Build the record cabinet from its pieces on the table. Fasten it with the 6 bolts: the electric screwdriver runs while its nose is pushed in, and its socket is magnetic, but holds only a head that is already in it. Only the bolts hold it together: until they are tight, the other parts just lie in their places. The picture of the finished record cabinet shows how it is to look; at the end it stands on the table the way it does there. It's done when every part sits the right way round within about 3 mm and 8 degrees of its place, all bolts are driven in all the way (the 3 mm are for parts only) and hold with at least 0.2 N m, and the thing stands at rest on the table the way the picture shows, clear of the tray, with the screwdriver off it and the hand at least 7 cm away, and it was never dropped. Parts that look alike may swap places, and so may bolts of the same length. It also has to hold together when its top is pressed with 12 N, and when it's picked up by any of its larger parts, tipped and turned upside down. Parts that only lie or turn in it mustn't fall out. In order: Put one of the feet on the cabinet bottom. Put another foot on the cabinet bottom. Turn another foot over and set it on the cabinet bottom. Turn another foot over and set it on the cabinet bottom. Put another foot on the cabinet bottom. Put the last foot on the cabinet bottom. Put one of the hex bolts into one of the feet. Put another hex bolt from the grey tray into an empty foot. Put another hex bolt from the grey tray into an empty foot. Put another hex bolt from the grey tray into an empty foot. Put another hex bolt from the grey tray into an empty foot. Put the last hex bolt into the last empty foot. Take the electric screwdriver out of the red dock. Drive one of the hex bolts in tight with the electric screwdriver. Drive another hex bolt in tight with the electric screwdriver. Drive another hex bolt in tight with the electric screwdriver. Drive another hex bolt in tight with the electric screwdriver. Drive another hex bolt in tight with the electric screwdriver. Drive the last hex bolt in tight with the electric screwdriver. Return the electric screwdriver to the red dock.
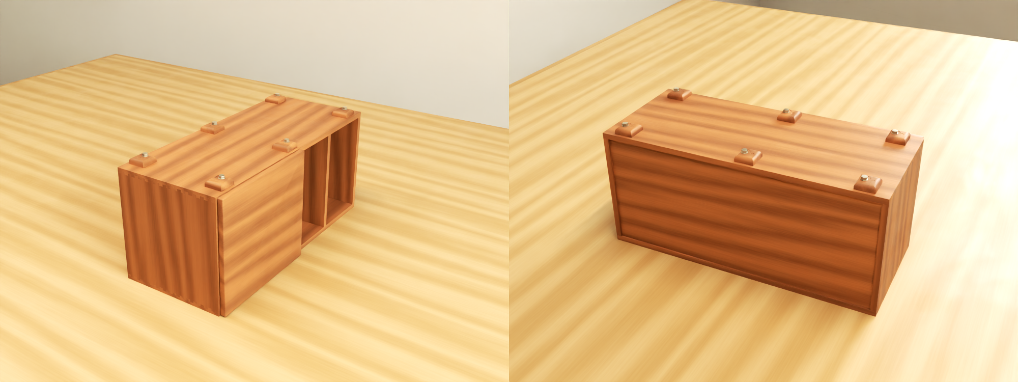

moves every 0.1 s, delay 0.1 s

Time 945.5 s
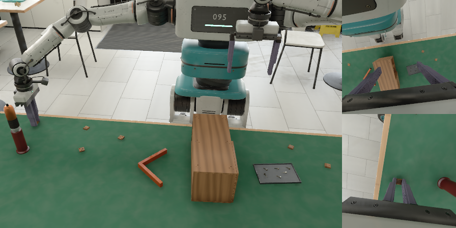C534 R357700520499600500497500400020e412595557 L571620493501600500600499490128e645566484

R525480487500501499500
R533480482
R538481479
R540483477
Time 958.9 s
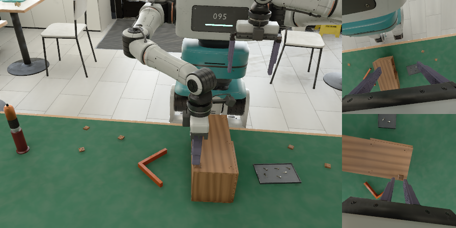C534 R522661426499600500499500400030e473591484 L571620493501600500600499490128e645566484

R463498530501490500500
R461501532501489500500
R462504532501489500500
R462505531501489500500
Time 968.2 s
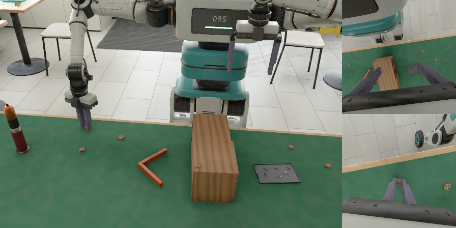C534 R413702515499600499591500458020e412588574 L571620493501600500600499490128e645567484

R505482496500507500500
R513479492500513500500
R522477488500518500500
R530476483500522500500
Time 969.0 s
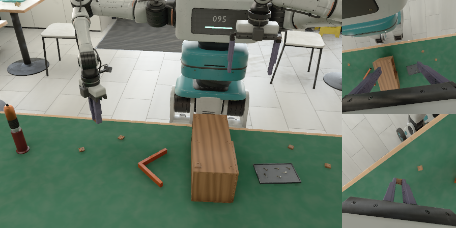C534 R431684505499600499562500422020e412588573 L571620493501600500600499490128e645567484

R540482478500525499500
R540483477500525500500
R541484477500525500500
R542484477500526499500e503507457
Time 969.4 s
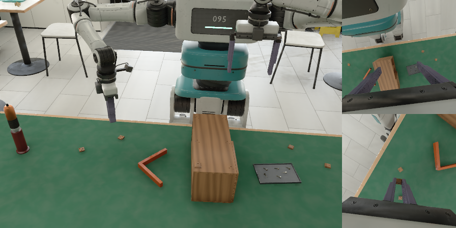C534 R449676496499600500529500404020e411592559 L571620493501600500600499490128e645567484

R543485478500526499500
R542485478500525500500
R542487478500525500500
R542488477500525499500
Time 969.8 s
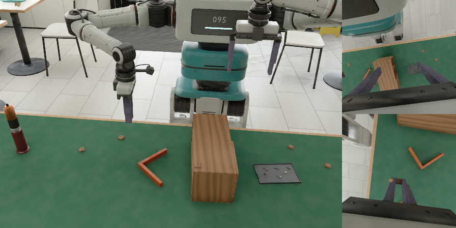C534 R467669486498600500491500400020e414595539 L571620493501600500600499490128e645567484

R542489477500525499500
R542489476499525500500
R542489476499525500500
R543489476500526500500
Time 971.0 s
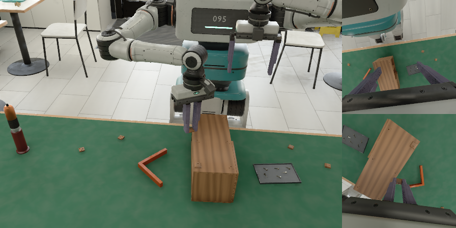C534 R522660456500600502405500468020e455597491 L571620493501600500600499490128e645567484

R508511495499521500500
R504510498499517500500
R501507500500512500500
R500504500500506500500
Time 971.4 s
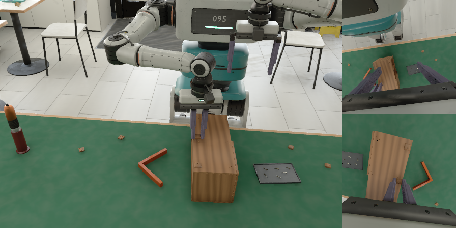C534 R526664453500600501400500499020e460599489 L571620493501600500600499490128e645567484

hold
R499500500
hold
hold
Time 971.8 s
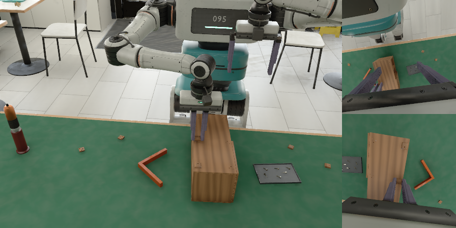C534 R526665454500600501400500505020e460600489 L571620493501600500600499490128e645567484

hold
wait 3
R500503500
R500505499
R501505499
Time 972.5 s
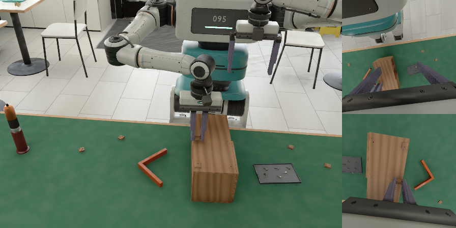C534 R526666453500600501400500504020e460600489 L571620493501600500600499490128e645567484

R501503500
R501502500
R501502500
hold
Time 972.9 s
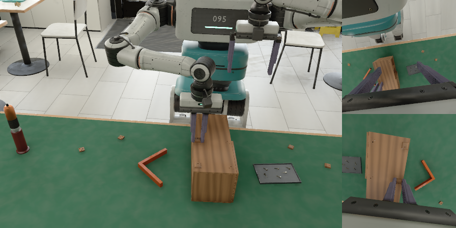C534 R526667453500600501400500504020e460601489 L571620493501600500600499490128e645567484

R501501501
R500501501500500499500
R500501502
R499501502
R498501501
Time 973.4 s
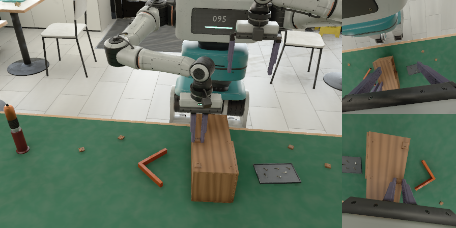C534 R526667453501600501400501504020e459601490 L571620493501600500600499490128e645567484

R498501500
R499501499
R500501498
hold
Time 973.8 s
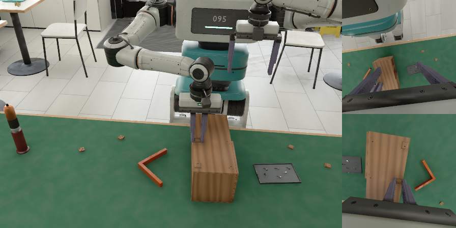C534 R526667453501600501400501504020e459601490 L571620493501600500600499490128e645567484

R501500499
R501501500
hold
hold
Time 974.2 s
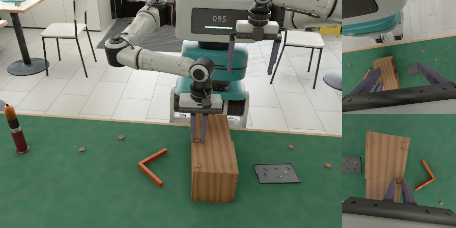C534 R526667453500600501400500504020e460601489 L571620493501600500600499490128e645567484

R500502500
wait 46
R500501500
R500501500500500500515
R500501500500500500510
hold
hold
hold
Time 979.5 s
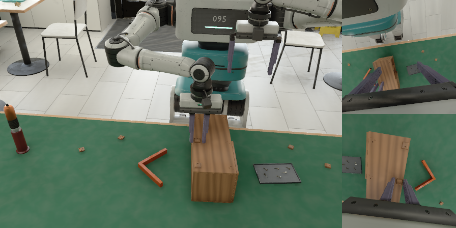C534 R526668453501600501400501504034e460601489 L571620493501600500600499490128e645567484

hold
R500498500
R499494500
R497487500500499500500
R493483502500496500500
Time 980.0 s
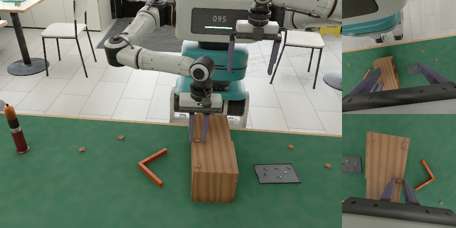C534 R526666453501600501400501504030e459601489 L571620493501600500600499490128e645567484

R484483504500491500510
R471487507500486500500
R461493509500482500500
R456498510500480500500
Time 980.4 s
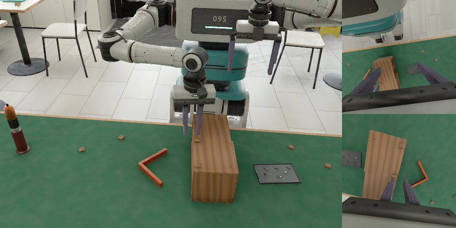C534 R519660455500600501400501491030e453597492 L571620493501600500600499490128e645567484

R454502511501479500500
R453505511501479500500
R452507510500479501500
R452508509500478501500
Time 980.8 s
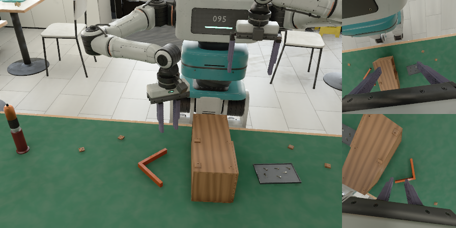C534 R499660459501600501408501461040e436597503 L571620493501600500600499490128e645567484

R452510509501478501500
R454511509501479500500
R455512510500479500500
R454512509500478500500
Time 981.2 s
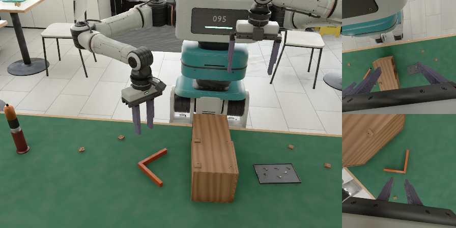C534 R478664463500600501425501433040e424597518 L571620493501600500600499490128e645567484

R454513509500478501500
R455514509500478501500
R456514509500478501500
R456515510500479500500
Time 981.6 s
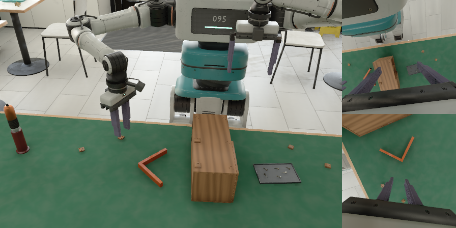C534 R459670467500600501451500413040e417597531 L571620493501600500600499490128e645567484

R455516511500479500500
R455516510500478501500
R456517509500478501500
R457519508500478500500
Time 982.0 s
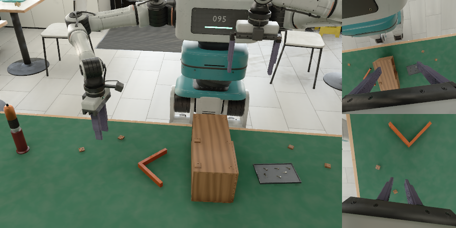C534 R439677472499600500482500402040e413597542 L571620493501600500600499490128e645567484

R459521509500478500500
R463523508500479501500
R470523507500479501500
R479520505500480500500
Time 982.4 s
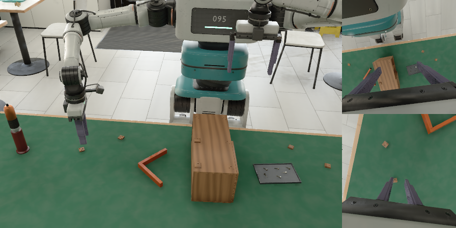C534 R421686476499600500514500401040e412597548 L571620493501600500600499490128e645567484

R487516503500483500500e500499499
R493514502500488501500
R497511500499493501500
R500509500
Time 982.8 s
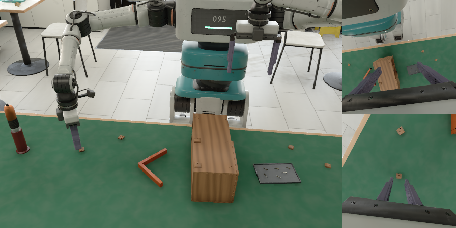C534 R414694477499600500539500408040e413598547 L571620493501600500600499490128e645567484

R500505500
R500502500
R500501500
hold
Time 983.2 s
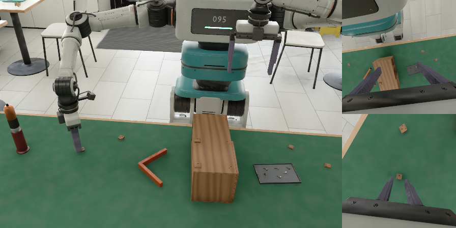C534 R414696477499600499541500409040e413598547 L571620493501600500600499490128e645567484

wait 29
R500500500500500500487
R500503500
R499506501
R498507501
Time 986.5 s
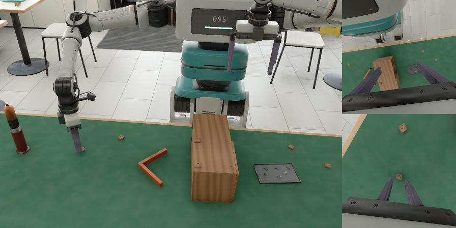C534 R414697477499600499541500409039e413599546 L571620493501600500600499490128e645567484

R499506500
R500505500
R500505500
R500504500
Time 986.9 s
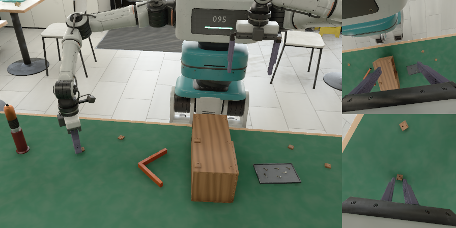C534 R414700478499600499541500409027e413599546 L571620493501600500600499490128e645567484

R500503500
R500503500
R500503500
R500503500
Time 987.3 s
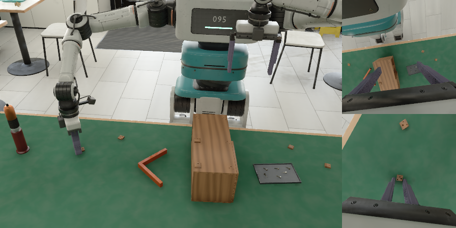C534 R414701478499600499541500409027e413600545 L571620493501600500600499490128e645567484

R500503500
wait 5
R500502500500500500497
R500502500500500500496
R500502500500500500508
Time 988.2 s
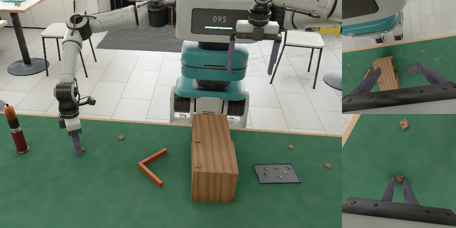C534 R414702478499600500541500409027e413600545 L571620493501600500600499490128e645567484

R500502500500500500497
hold
hold
hold
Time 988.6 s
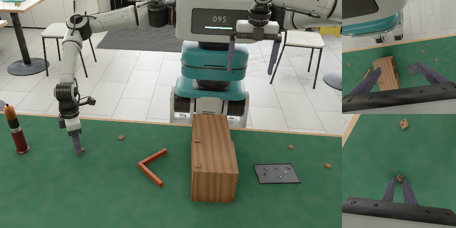C534 R414702478499600500541500409025e413600545 L571620493501600500600499490128e645567484

hold
R500502500500500500497
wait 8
R500501501500500500490 L499501499
R500498500500500500490 L498503497502498502500
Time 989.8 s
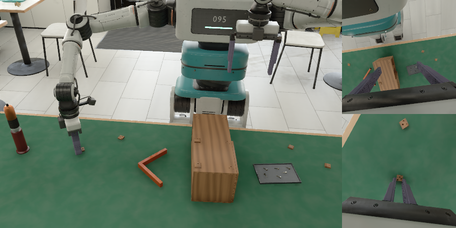C534 R414702478499600500541500409020e413600545 L571620493501600500600499490128e645567484

R500493500500500499490 L497506494506495504500
R504485499500501497500 L496509492510491508500
R510481500501502495500 L494511492513488511500
R520478499502502492500 L493510493515486512500
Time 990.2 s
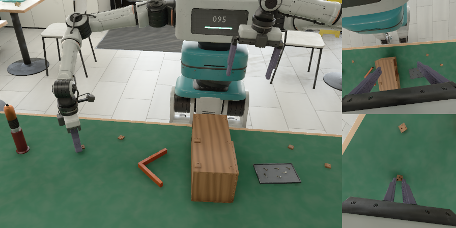C534 R415698478502600500540499408020e413599546 L570623490492599510600508501128e649572485

R530476498502503488500 L493509493516485513500
R539475498502503486500 L492508493516485514500
R545475498502504485500 L492507492516485514500
R549476498503504484500 L492507491516485513500
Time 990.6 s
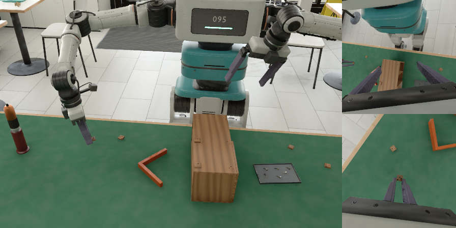C534 R430687477519598502535495407020e413598547 L567628487468590529593525527128e658583489

R551478499503504484500 L491507490516485513500
R552479498502504484500 L491506490516485514500
R552481497502504484500 L491505490516485514500e514516515
R552481497503503484500e501500493 L490505490517485513500
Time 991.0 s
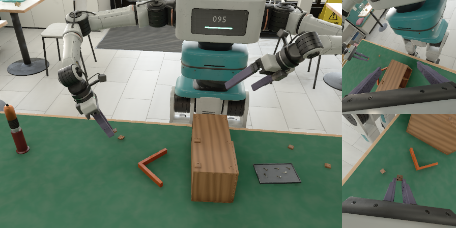C534 R452677476542591504528491404020e413597546 L563631483442572539578533554128e665593495

R550481497503503484500 L490505490517485513500
R549480496502504484500 L489505489516485514500
R549482497502504484500 L489505488516484513500
R550481498502504484500 L489504488517485513500
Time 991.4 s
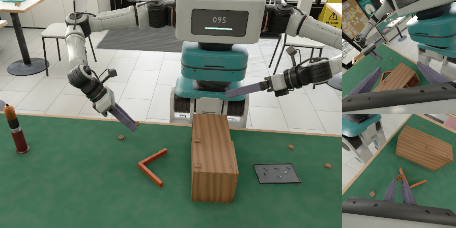C534 R474668475562579505520490403020e413598543 L559633478421547539556530577128e669600501

R551481498502504484500 L490504488517485514500
R552481499502504484500 L489504488516484514500
R551481498502504484500 L489503489516485513500
R551482497502504484500 L488502490515486512500
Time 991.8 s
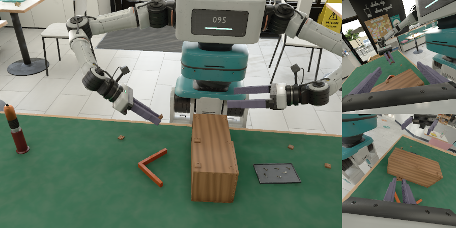C534 R497659475579562503512490401020e414601541 L554636473406520527531517594128e671608506

R551482495502504484500 L486502491514487511500
R550482495503504485500e507510486 L486501495511490509500
R549482496503504485500 L487499499507493506500
R547483497502505484500 L490500501
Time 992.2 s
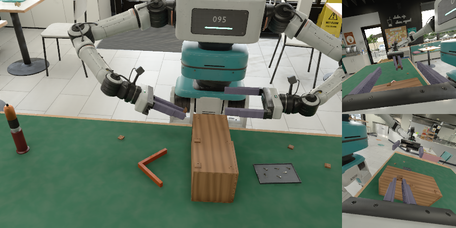C534 R519651473591542501504492400020e417606535 L549636470401502513513502599128e671616510

R544484498502505484500 L493501501501499501500
R536485498502504485500
R528488498502504485500
R520491498502504485500
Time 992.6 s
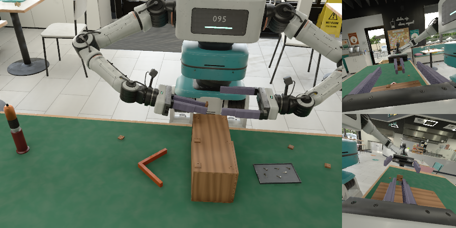C534 R536644472598520496496496400020e421614531 L546636471401500511511500599128e670618510

R514493498501504487500
R510494499501503490500
R506496499501502493500
hold
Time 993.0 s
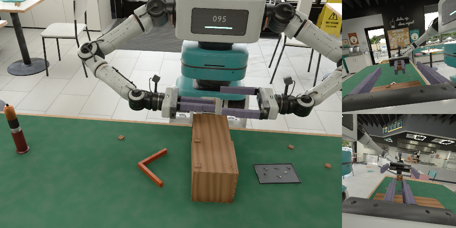C534 R542641471600503491491500400020e425623532 L546636471401500511511500599128e670618510

hold
R500500500
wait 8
L498499500500500500460
L495499500500500500460
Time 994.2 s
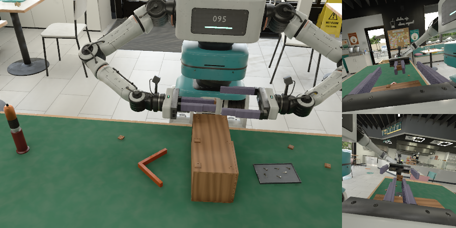C534 R542641471600501491491500400020e425625532 L546636471401500511511500599128e670618510

L494499500500500500460
L496499500
hold
L498499500500500500460
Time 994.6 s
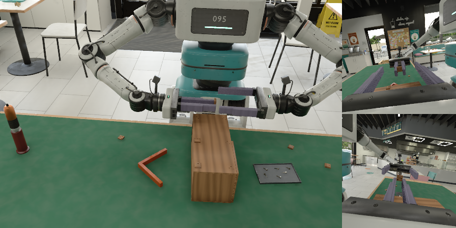C534 R542641471600501491491500400020e425624532 L544636471401500511511500599100e669618509

L496499500500500500460
L496500500500500500460
L497500501500500500479
L498500500
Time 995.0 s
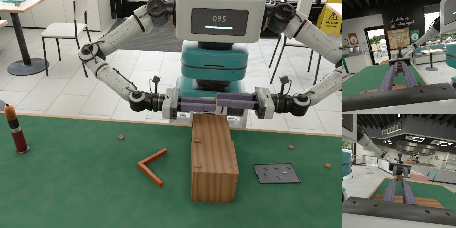C534 R542641471600501491491500400020e425625532 L543636471401500511511500599029e668619508

L498500500
L498500500
L497500500
L497500500
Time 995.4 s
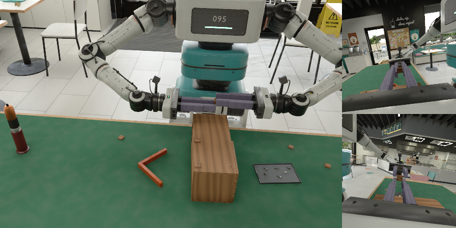C534 R542641471600501491491500400020e425625532 L542636471401500511511500599029e668619508

hold
hold
L500500500
hold
hold
hold
L500500500500500500495
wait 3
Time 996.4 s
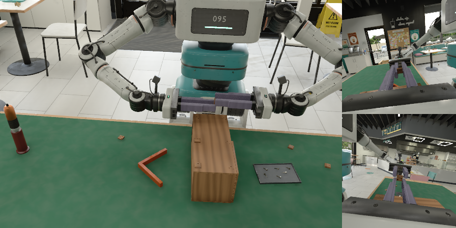C534 R542641471600501491491500400020e425625532 L541636471401500511511500599029e667619507

L500500500500500500495
hold
L500500499500500500495
hold
hold
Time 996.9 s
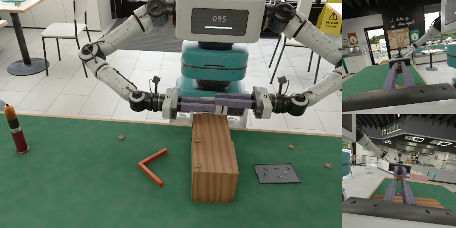C534 R542641471600501490490500400020e425624532 L541636471401500511511500599020e667619507

hold
hold
hold
hold
R501500501500500500515
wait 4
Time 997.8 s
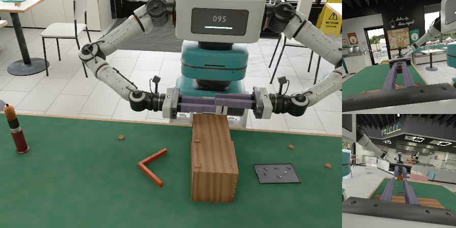C534 R542641471600501490490500400035e425625532 L541636470401500511511500599020e667619507

L500500501
hold
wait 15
R498500500 L501500500500500500490
R493500501 L504500500
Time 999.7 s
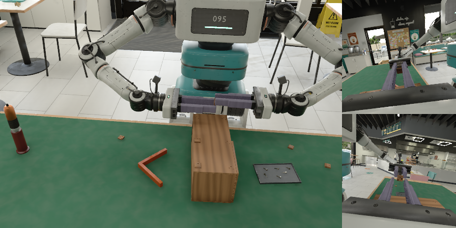C534 R542641471600501490490500400035e425625532 L541636471401500511511500599020e667619507

R486501501501500501500 L508501500499501499500
R479501502505500503500e489483506 L510501500496503497500
R472503504510500506505 L511503500493505495500
R465507506516501510500 L511505500490509491500
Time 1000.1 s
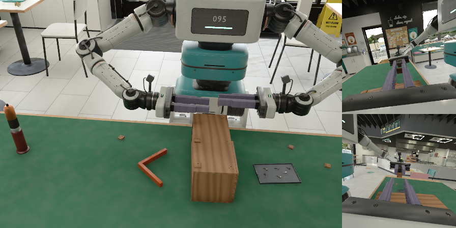C534 R535641472599505490490505401035e422621534 L545636471401503514514504599020e668618508

R461512509521502514500 L509507499487512488500
R460516511524504516500 L507510497485514487500
R461518513525506517500 L505513495484515486500
R461519514525508517500 L504513493484515486500e483482475
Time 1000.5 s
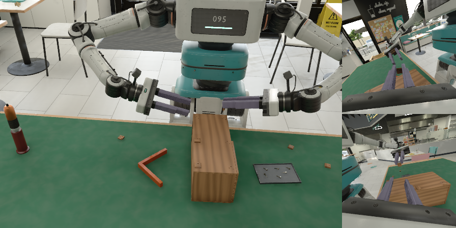C534 R518647475595529491481533408040e415607542 L549639470407524529534519592020e667612502

R461520515525509517500 L503513493484515486500
R461522516524511517500 L502514494483515486500
R462524516523513518500 L501514494483514486500
R461523515522514518500 L501514494483514485500
